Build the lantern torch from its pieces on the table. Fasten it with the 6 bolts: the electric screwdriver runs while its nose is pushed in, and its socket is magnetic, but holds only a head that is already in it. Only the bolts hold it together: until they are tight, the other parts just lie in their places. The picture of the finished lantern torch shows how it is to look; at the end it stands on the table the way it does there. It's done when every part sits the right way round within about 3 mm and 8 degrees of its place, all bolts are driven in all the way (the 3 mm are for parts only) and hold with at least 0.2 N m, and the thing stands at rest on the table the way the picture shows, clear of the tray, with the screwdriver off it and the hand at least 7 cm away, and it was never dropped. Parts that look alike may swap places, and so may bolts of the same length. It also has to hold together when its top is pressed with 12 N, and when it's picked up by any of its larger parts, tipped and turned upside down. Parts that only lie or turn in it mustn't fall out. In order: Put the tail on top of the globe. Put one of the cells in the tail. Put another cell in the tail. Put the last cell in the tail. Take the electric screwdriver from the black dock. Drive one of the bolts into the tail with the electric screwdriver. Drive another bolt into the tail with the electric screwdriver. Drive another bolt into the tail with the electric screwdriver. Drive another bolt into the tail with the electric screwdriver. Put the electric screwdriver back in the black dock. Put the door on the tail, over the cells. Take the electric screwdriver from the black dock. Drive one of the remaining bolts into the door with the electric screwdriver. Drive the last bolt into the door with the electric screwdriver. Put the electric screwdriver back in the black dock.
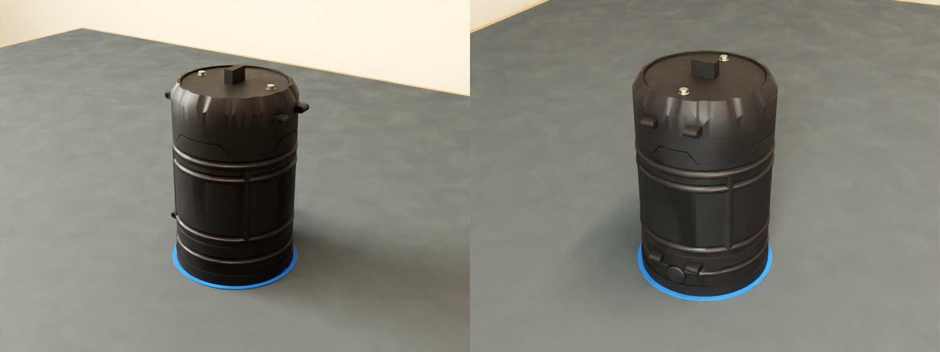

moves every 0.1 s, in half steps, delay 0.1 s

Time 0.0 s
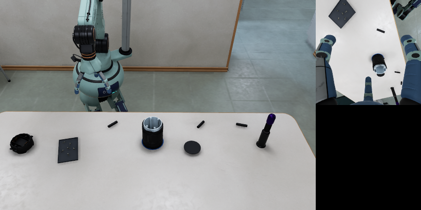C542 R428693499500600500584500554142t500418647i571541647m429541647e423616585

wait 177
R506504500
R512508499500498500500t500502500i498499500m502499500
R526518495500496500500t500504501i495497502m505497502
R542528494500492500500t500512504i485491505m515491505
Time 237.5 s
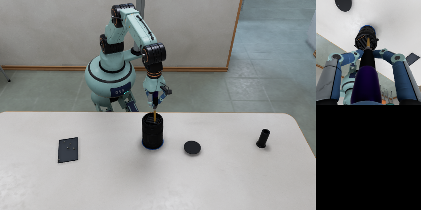C542 R496701481500600504402501482021t500480645i516510645m485509645e461636558

Rt502530482
Rt502530481i463475465
Rt502530481
Rt502530482
Rt502530482i464475466
Rt502530482m532481473
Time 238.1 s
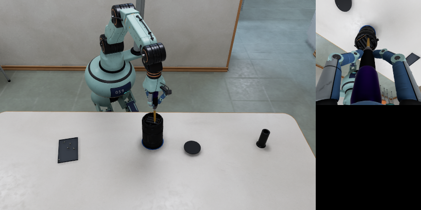C542 R496701481501600503402501482021t500480645i516510645m485509645e461636558

Rt502530482
Rt502530482
Rt502530481
Rt502530481
Rt502530481
Rt502530482
R500502498500500502500t502530482
R500506496t502530481
R500508498t502530481
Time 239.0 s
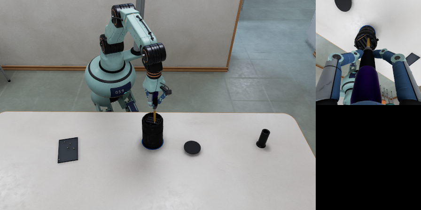C542 R496701481500600503402501482021t500480645i516510645m485509645e461636558

R500508500t502530481
R500508500t502530481
R502510500t502530481
R500510500t502530481
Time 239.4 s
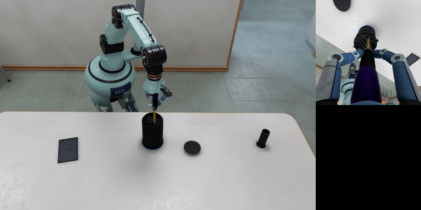C542 R496703481500600503402500482021t500480645i516510645m485509645e461637558

R498508500t502530481
R498508500t502530481
R500508500t502530481
R500508500t502530481
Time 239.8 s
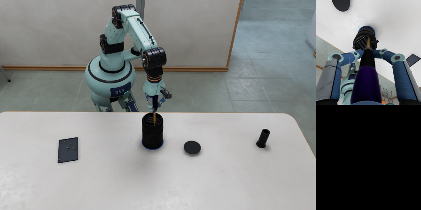C542 R496706480500600504402500482021t500480645i516510645m485509645e461637557

R500508500t502530481
R500508500t502530481
R500508500t502530481
Rt502530481
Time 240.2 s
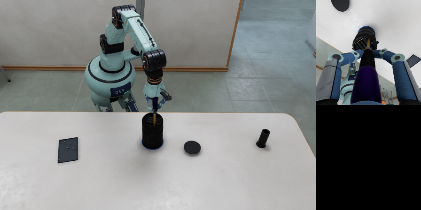C542 R496708480500600503402500482021t500480645i516510645m485509645e461637557

Rt502530481
R498498502t502530481
Rt502530481
R500498500t502530482
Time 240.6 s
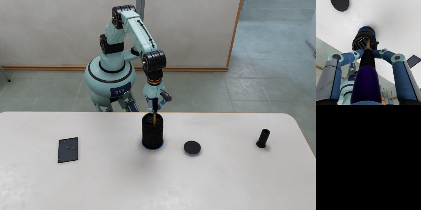C542 R496709480500600503402500482021t500480645i516510645m485509645e461637557

Rt502530482
R500500500t502530481
R500508502t502530481
R500516502t502530482
R500524500t502530482i465475468
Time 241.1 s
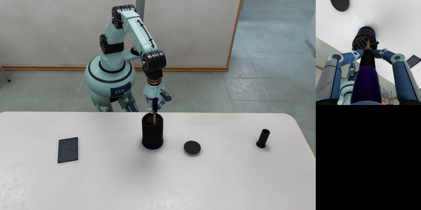C542 R496709480500600503402500482021t500480645i516510645m485509645e461637557

R500528500t502530482i465475469
R500530500t500531481i464478469m535479469
R502534500
Rt500530481
